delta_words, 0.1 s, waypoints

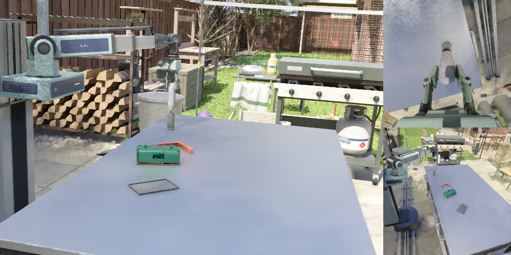R -82 329 2324, 1 100 2, -82 0 58, 37. Base. Camera 555, 1 23 97, 100 -5 0

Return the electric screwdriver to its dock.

R down 9 tipnear 1 close 10 B500500500
